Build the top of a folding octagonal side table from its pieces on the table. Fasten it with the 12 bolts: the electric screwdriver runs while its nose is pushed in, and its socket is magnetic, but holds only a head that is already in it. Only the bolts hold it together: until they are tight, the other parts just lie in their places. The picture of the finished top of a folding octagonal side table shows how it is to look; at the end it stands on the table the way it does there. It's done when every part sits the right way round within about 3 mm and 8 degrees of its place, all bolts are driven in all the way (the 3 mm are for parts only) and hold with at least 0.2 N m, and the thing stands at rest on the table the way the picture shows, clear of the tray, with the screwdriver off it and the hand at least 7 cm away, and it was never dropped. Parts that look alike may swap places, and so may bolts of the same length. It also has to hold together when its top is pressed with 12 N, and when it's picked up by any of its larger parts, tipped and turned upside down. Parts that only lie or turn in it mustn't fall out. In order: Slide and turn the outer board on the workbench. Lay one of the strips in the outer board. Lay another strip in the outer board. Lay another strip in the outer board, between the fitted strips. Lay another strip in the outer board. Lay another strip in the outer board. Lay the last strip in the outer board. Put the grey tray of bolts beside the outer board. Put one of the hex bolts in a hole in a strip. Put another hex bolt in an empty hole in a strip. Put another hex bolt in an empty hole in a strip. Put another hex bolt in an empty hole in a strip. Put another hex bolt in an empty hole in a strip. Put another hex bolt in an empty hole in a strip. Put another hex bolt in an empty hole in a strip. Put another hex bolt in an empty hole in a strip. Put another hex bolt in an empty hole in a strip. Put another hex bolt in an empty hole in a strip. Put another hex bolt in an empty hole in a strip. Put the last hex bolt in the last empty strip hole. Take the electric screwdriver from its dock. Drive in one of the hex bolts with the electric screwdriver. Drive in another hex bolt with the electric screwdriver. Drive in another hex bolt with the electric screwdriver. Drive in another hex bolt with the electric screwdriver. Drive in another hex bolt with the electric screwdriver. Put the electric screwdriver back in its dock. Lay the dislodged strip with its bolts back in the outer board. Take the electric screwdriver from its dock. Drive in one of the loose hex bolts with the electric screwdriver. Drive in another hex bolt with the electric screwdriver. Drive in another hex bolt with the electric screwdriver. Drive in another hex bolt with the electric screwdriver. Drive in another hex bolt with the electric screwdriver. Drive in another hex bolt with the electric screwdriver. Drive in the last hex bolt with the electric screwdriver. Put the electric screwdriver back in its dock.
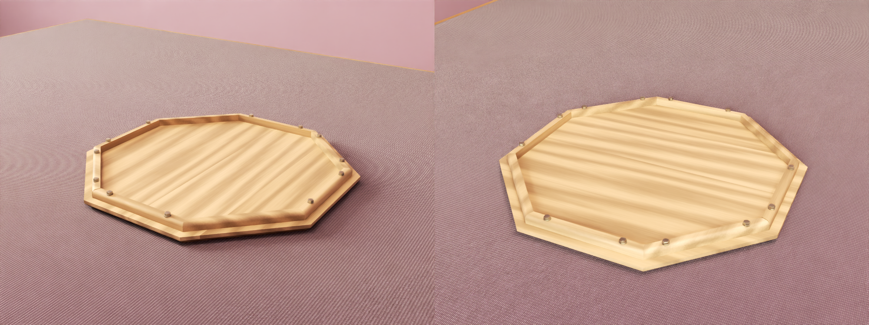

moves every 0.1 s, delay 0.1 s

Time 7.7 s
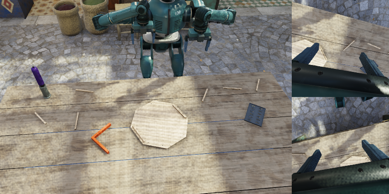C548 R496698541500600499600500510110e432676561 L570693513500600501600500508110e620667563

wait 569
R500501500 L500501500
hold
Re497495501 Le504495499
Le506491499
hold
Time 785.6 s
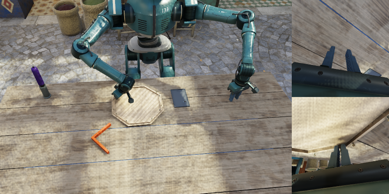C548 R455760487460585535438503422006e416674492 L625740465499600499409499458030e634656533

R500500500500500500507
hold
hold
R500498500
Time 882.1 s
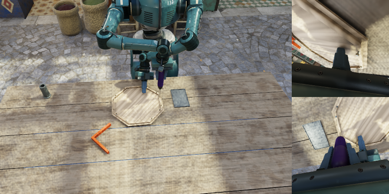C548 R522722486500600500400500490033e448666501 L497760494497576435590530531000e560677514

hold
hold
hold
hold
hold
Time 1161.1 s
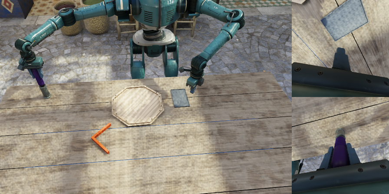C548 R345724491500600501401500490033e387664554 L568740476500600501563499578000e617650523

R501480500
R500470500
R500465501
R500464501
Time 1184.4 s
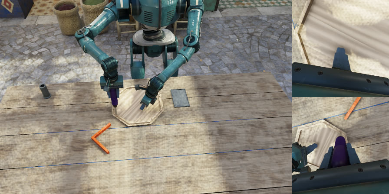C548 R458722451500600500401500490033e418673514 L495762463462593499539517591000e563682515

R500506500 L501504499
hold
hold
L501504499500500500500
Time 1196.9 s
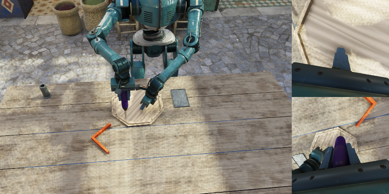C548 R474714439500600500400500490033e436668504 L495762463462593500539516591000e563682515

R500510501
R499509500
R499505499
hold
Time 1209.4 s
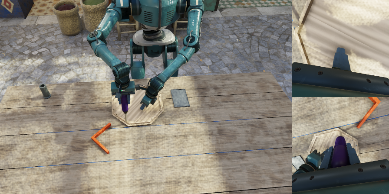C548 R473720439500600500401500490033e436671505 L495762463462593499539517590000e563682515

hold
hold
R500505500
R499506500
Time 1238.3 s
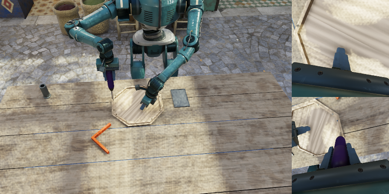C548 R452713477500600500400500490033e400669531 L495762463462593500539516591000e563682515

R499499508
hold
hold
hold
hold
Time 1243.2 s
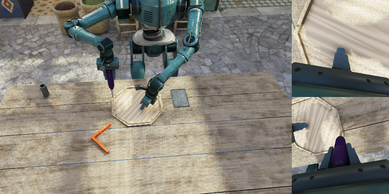C548 R451717478500600500400500490033e399670532 L495762463462593500539516591000e563682515

R500509500
R501506500
R501506499
R500507499
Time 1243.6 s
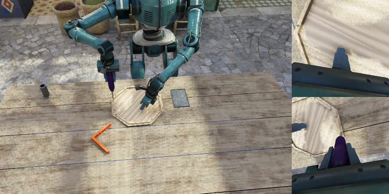C548 R452720478500600500400500490033e399671532 L495762463462593500539516591000e563682515

R500507499
R501508500
hold
hold
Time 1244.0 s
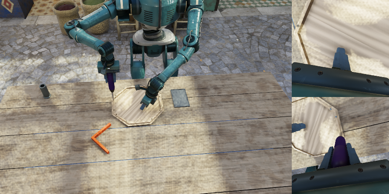C548 R452721478500600500400500490033e399671532 L495762463462592499539517591000e563682515

R500506499
hold
R500506499
hold
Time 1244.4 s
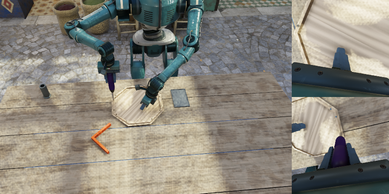C548 R452721478500600500400500490033e399671532 L495762463462592499539517591000e563682515

R500506499
hold
R500507499
hold
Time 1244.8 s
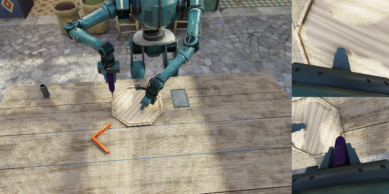C548 R452721478500600500400500490033e399671532 L495762463462592499539517591000e563682515

hold
hold
hold
hold
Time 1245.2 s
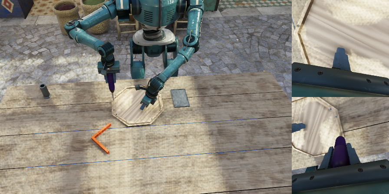C548 R452721478500600501400500490033e399671532 L495762463462592499539517591000e563682515

R500507499
hold
hold
R500507500
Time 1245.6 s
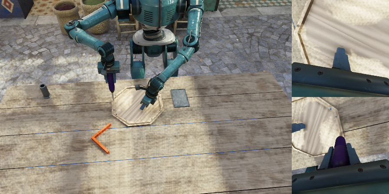C548 R452721478500600501400500490033e399671532 L495762463462592499539517591000e563682515

hold
hold
hold
R500507499
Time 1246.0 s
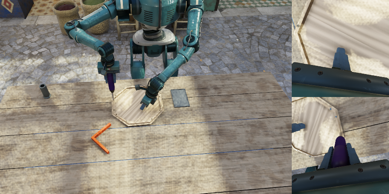C548 R452722478500600500400500490033e399671532 L495762463462592499539517591000e563682515

R500507499
hold
R500507500
hold
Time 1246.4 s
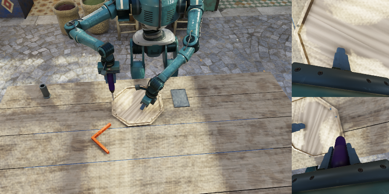C548 R452722478500600500400500490033e399672532 L495762463462592499539517591000e563682515

hold
R500507499
R500508499
hold
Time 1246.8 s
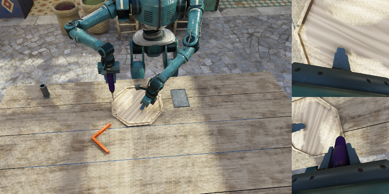C548 R452722478500600500400500490033e399672532 L495762463462592499539517591000e563682515

hold
hold
hold
hold
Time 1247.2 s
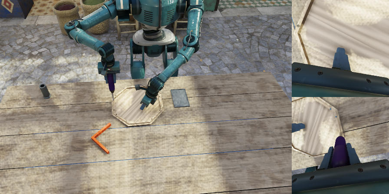C548 R452722478500600500400500490033e399672532 L495762463462592499539517591000e563682515

hold
hold
hold
hold
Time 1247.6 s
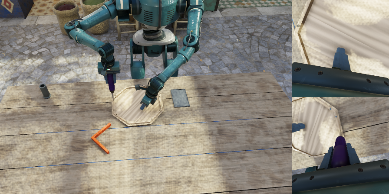C548 R452722478500600501400500490033e399672532 L495762463462592499539517591000e563682515

hold
hold
hold
R500507499
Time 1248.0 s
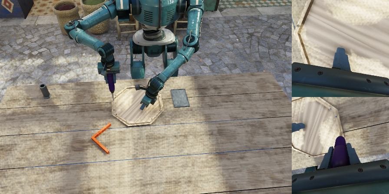C548 R452722478500600501400500490033e399672532 L495762463462592499539517591000e563682515

hold
hold
hold
hold
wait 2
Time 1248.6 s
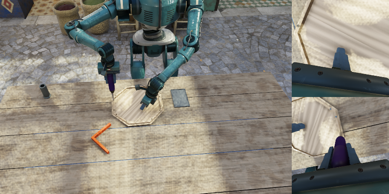C548 R452722478500600501400500490033e399672532 L495762463462592499539517591000e563682515

hold
hold
hold
hold
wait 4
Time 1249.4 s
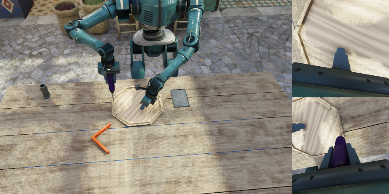C548 R452722478500600501400500490033e399672532 L495762463462592499539517591000e563682515

hold
hold
hold
hold
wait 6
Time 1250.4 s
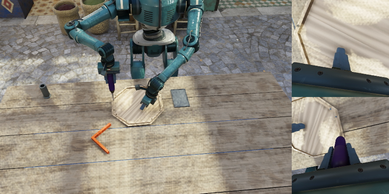C548 R452722478500600501400500490033e399672532 L495762463462592499539517591000e563682515

hold
hold
hold
hold
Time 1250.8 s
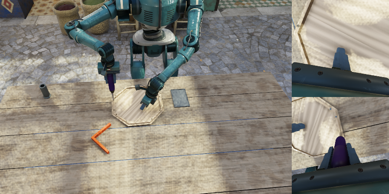C548 R452722478500600501400500490033e399672532 L495762463462592499539517591000e563682515

hold
hold
hold
hold
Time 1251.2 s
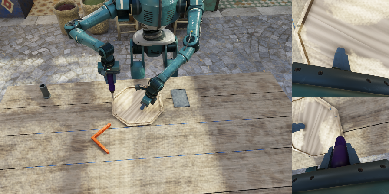C548 R452722478500600501400500490033e399672532 L495762463462592499539517591000e563682515

hold
hold
hold
hold
hold
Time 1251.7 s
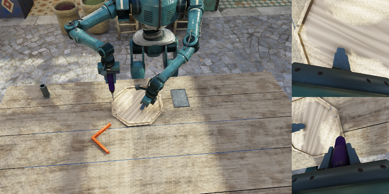C548 R452722478500600501400500490033e399672532 L495762463462592499539517591000e563682515

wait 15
R500505500
R500500500 L500505499
R500493501
R500483502
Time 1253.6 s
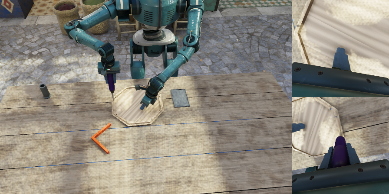C548 R452721478500600500400500490033e399671532 L495762463462593500539516591000e563682515

R502476506
R505478515
R507488521
R505494518
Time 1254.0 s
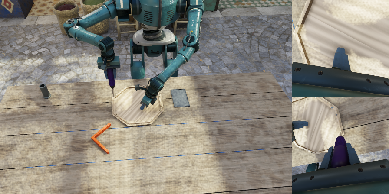C548 R453713484500600500400500490033e397669534 L495762463462593500539516591000e563682515

R504497511
hold
hold
hold
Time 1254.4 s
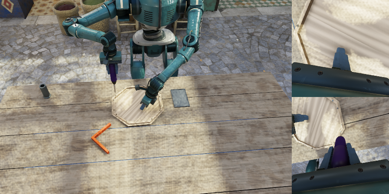C548 R454713487500600500400500490033e397669535 L495762463462593500539516591000e563682515

hold
hold
hold
hold
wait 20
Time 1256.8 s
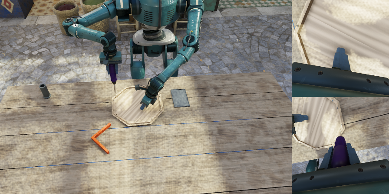C548 R454713487500600500400500490033e397669535 L495762463462593500539516591000e563682515

hold
hold
hold
hold
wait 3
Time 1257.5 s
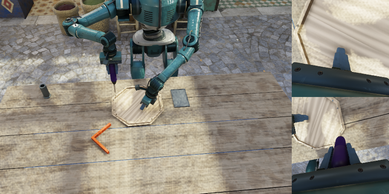C548 R454713487500600500400500490033e397669535 L495762463462593500539516591000e563682515

hold
hold
hold
hold
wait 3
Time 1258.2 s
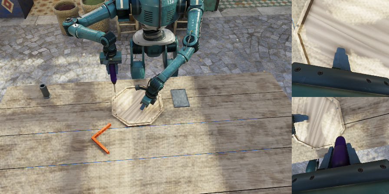C548 R454713487500600500400500490033e397669535 L495762463462593500539516591000e563682515

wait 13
R500501500
R499504500
R499508500
R499511500
R499512500
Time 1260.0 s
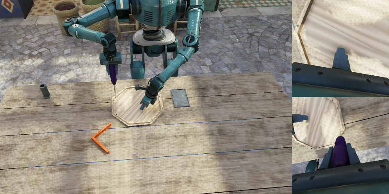C548 R454716487500600500400500490033e396670535 L495762463462593500539516591000e563682515

R500510500
R500506499
hold
hold
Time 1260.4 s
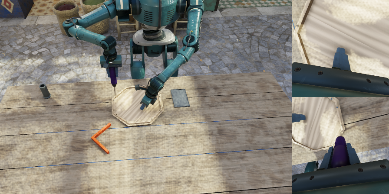C548 R454719487500600500400500490033e396670536 L495762463462593500539516591000e563682515

hold
hold
hold
hold
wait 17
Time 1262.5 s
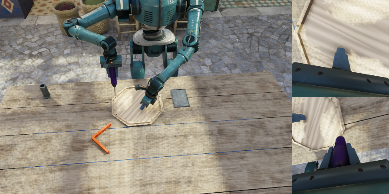C548 R454719487500600500400500490033e396670536 L495762463462593500539516591000e563682515

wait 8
R500500499
R499501499
R499502499
R500503500
R500503500
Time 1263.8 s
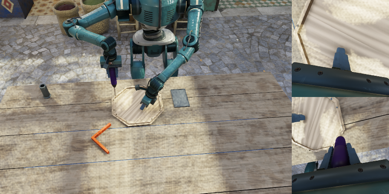C548 R454720487501600500400501490033e396671536 L495762463462593500539516591000e563682515

R500504500
R499505500
R499505500
hold
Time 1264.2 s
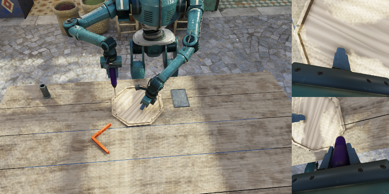C548 R454720487501600500400500490033e396671536 L495762463462593500539516591000e563682515

R500505500
hold
hold
hold
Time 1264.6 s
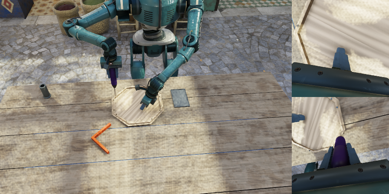C548 R454721487500600500400500490033e396671536 L495762463462593500539516591000e563682515

R499504499
hold
hold
R500504499
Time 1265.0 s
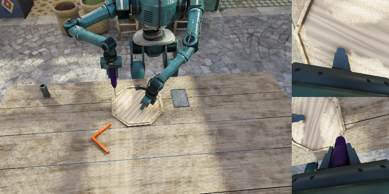C548 R454721487500600500400500490033e396671536 L495762463462593500539516591000e563682515

hold
R500504499
hold
hold
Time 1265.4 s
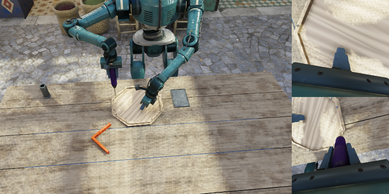C548 R454721487500600500400500490033e396671536 L495762463462593500539516591000e563682515

hold
hold
hold
hold
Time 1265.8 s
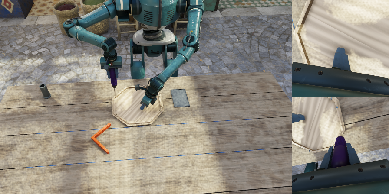C548 R454721487500600500400500490033e396671536 L495762463462593500539516591000e563682515

hold
hold
hold
hold
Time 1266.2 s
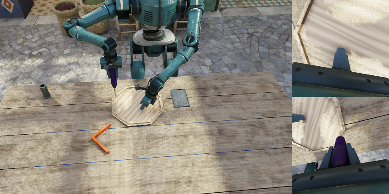C548 R454721487500600500400500490033e396671536 L495762463462593500539516591000e563682515

hold
hold
hold
R500504500
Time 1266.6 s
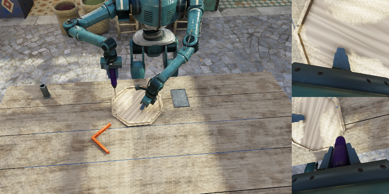C548 R454721487500600500400500490033e396671536 L495762463462593500539516591000e563682515

hold
R499504500
hold
hold
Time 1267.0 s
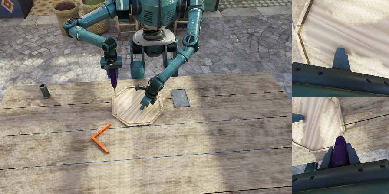C548 R454721487500600500400500490033e396671536 L495762463462593500539516591000e563682515

R500504500
hold
R500504499
hold
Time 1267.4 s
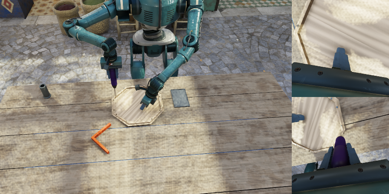C548 R454721487500600500400500490033e396671536 L495762463462593500539516591000e563682515

R499504499
hold
R499505500
hold
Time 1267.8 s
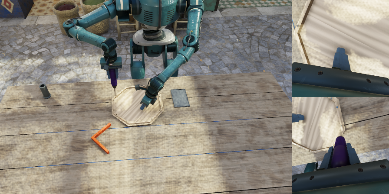C548 R454722487500600500400500490033e396671536 L495762463462593500539516591000e563682515

hold
hold
R499505499
hold
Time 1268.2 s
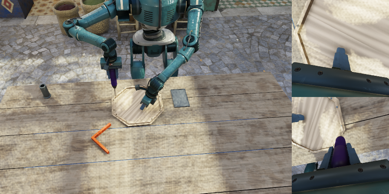C548 R454722487500600500400500490033e396671536 L495762463462593500539516591000e563682515

hold
R500504500
hold
R499505500
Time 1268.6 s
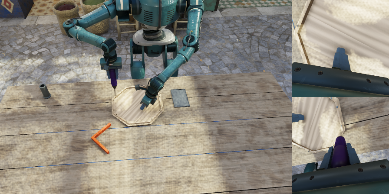C548 R454722487500600500401500490033e396671536 L495762463462593500539516591000e563682515

hold
hold
hold
R500505500
